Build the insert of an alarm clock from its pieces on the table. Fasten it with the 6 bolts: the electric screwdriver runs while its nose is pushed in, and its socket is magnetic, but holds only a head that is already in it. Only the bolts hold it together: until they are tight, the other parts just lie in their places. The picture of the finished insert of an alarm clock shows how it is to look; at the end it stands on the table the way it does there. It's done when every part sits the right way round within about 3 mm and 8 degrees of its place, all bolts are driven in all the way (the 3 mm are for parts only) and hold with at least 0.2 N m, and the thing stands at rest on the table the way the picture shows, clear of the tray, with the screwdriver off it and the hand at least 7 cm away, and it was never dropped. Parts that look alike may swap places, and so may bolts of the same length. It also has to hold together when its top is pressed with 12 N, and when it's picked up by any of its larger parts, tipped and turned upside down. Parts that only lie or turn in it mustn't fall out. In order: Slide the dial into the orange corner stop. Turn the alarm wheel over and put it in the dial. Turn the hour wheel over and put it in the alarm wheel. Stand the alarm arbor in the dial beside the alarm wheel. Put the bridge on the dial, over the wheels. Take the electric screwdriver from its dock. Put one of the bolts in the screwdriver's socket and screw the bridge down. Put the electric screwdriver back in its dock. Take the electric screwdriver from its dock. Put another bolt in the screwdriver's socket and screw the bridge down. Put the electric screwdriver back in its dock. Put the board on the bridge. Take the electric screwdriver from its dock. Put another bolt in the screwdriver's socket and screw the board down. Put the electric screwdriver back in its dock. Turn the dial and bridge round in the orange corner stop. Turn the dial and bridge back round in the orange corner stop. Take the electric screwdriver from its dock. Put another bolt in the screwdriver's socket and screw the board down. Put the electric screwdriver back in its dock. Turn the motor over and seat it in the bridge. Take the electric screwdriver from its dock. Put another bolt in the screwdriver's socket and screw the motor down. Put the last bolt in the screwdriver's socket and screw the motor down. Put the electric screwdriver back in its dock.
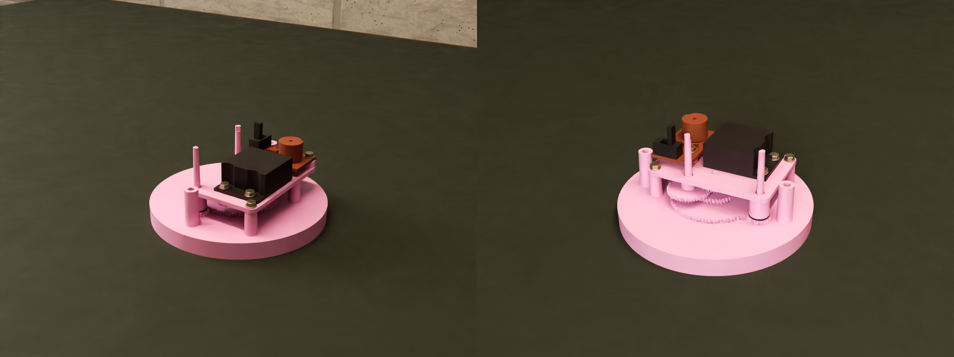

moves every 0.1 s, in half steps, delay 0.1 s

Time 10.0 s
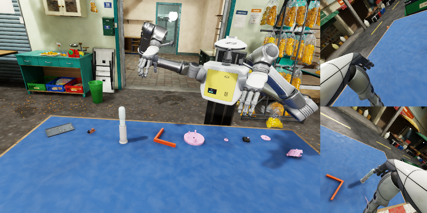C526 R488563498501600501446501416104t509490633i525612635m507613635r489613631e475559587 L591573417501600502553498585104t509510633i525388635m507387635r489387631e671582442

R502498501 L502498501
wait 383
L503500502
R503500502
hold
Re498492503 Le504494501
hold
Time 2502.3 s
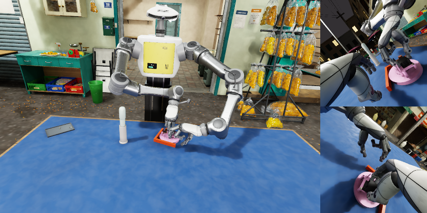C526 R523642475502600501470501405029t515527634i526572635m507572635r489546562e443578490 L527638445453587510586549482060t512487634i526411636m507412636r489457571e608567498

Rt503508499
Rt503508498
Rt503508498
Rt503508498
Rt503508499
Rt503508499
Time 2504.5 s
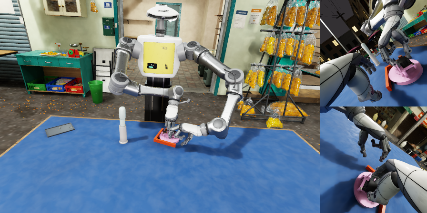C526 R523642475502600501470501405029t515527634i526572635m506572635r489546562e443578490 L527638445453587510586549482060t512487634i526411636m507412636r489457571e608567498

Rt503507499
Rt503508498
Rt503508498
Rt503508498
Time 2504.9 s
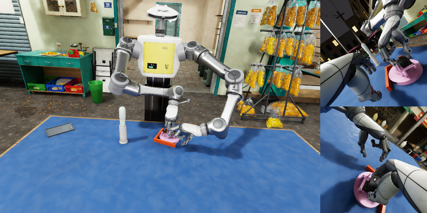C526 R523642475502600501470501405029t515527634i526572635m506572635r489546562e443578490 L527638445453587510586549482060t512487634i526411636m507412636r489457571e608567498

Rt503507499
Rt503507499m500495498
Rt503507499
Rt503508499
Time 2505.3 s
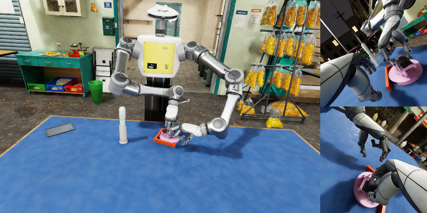C526 R523642475502600501470501405029t515527634i526572635m506572635r489546562e443578490 L527638445453587510586549482060t512487634i526411636m507412636r489457571e608567498

Rt503508499
Rt503508499m500496499
Rt503508499
Rt503508499
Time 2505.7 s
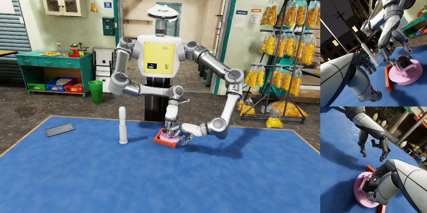C526 R523642475502600501470501405029t515527634i526572635m507572635r489546562e443578490 L527638445453587510586549482060t512487634i526411636m507412636r489457571e608567498

Rt503508498
Rt503508498
Rt503508498
Rt503507498
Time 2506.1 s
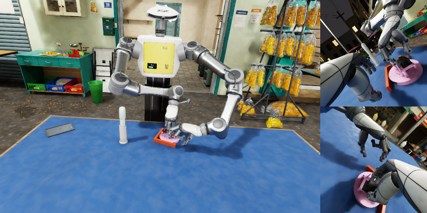C526 R523642475502600501470501405029t515527634i526572635m507572635r489546562e443578490 L527638445453587510586549482060t512487634i526411636m507412636r489457571e608567498

Rt503507499
Rt503508499
Rt503508499
Rt503508498
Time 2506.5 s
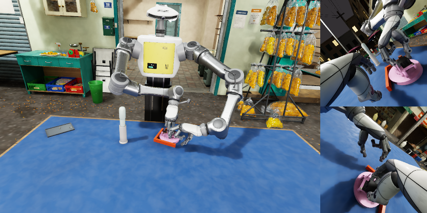C526 R523642475502600501470501405029t515527634i526572635m507572635r489546562e443578490 L527638445453587510586549482060t512487634i526411636m507412636r489457571e608567498

Rt503508498
Rt503508498
Rt503507499m500495498
Rt503507499
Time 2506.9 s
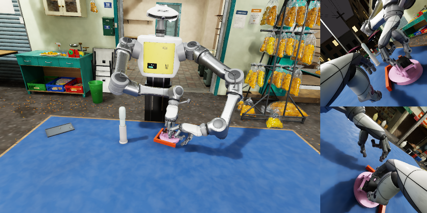C526 R523642475502600501470501405029t515527634i526572635m507572635r489546562e443578490 L527638445453587510586549482060t512487634i526411636m507412636r489457571e608567498

Rt503507499
Rt503508499
Rt503508499
Rt503508499
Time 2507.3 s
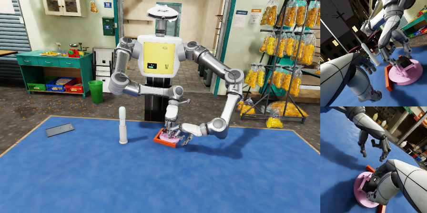C526 R523642475502600501470501405029t515527634i526572635m507572635r489546562e443578490 L527638445453587510586549482060t512487634i526411636m507412636r489457571e608567498

Rt503508499
Rt503508499
Rt503508499
Rt503508499
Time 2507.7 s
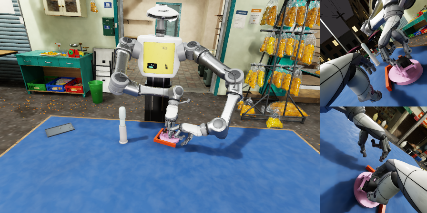C526 R523642475502600501470501405029t515527634i526572635m507572635r489546562e443578490 L527638445453587510586549482060t512487634i526411636m507412636r489457571e608567498

Rt503508498
Rt503508498
Rt503508498
Rt503508499m500496499
Rt503508499
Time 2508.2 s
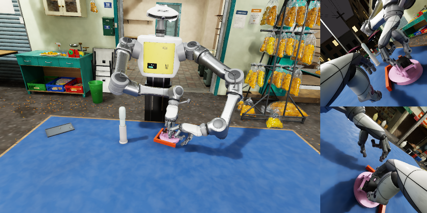C526 R523642475502600501470501405029t515527634i526572635m507572635r489546562e443578490 L527638445453587510586549482060t512487634i526411636m507412636r489457571e608567498

Rt503507499
Rt501503499i500499500m500498499
Rt500500499i500501500m500500499
Rt500499500m500501500
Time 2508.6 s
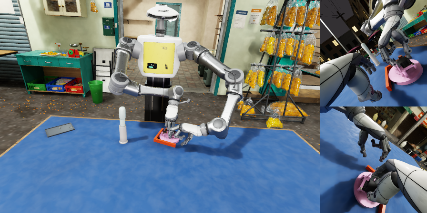C526 R523642475502600501470501405029t515527634i526572635m507572635r489546562e443578490 L527638445453587510586549482060t512487634i526411636m507412636r489457571e608567498

Ri500501500
Rt500499500i500501500m500501500
Rt500498500i500502500m500502500
Rt499497500i500504500m500504500
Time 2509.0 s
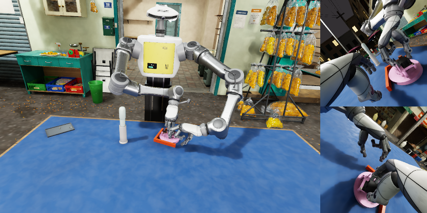C526 R523642475502600501470501405032t514525634i526574636m507574635r489546562e443578490 L527638445453587510586549482060t512487634i526411636m507412636r489457571e608567498

Ri500504500m500504500r500499503
Rt500499500i500503500r500499506
Rr500498507
Rr500499506
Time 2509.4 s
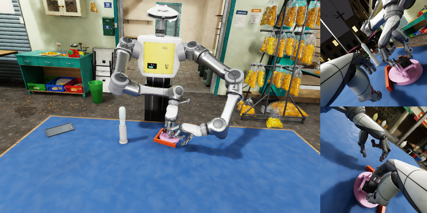C526 R523642475502600501470501405039t514523634i526578636m507578635r489545564e443578490 L527638445453587510586549482060t512487634i526411636m507412636r489457571e608567498

hold
Rr500500502
hold
Rr500500501
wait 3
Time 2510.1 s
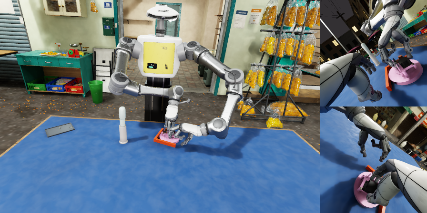C526 R523642475502600501470501405039t514523634i526578636m507578635r489544571e443578490 L527638445453587510586549482060t512487634i526411636m507412636r489457571e608567498

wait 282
R499490502e501488496
R499476502
R499456502e499470487
R498438499e503442478
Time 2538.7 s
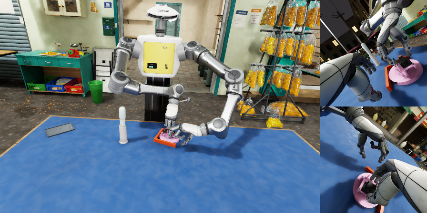C526 R523639475502600501470501405039t514523634i526578636m507578635r489544571e443576489 L527638445453587510586549482060t512487634i526411636m507412636r489457571e608567498

R500444500e505442479
R499468502
R499488502
R499494502
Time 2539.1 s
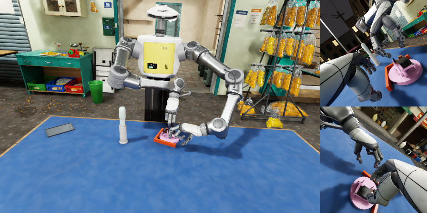C526 R523630474502600501470501405039t514523634i526578636m507578635r489544571e444567485 L527638445453587510586549482060t512487634i526411636m507412636r489457571e608567498

hold
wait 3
Rt500499500i500503500m499499499
Rt499491502i498511502m499489494
Rt496480502i495523502m498476476
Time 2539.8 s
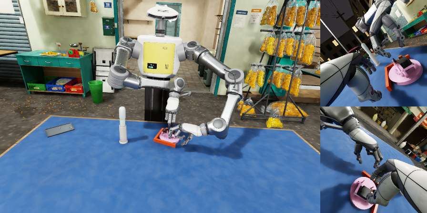C526 R523630474502600501470501405040t514522634i526580636m507577635r489544571e444567485 L527638445453587510586549482060t512487634i526411636m507412636r489457571e608567498

Rt496472499i495528499m500471457
Rt497476497i494521496m501483458
Ri495511497
Rm500498491
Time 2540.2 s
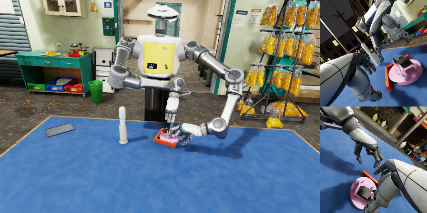C526 R523630474502600501470501405070t509493634i519610635m506548589r489544571e444567485 L527638445453587510586549482060t512487634i526411636m507412636r489457571e608567498

Rm500499494
hold
hold
hold
